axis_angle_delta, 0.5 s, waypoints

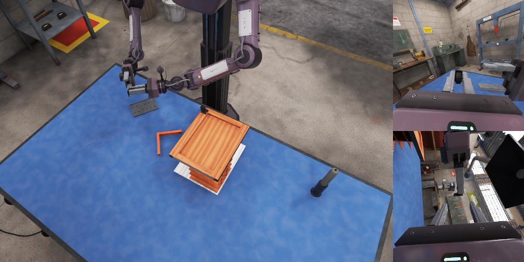R 496 -134 264, 71 64 29, -22 -19 96, 53. L 529 -67 295, 68 -74 1, -70 -65 -29, 17. Base. Camera 1048 670 1186, -45 -34 -83, -55 83 -4

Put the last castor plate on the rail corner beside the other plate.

right position: -0.3 -0.1 0.3; rotation: 0.00 -0.99 0.11 0.2
left position: -5.5 16.0 0.5; rotation: 0.87 0.49 -0.08 30.7; gripper: 0.0
base: 0.0 0.0 0.0
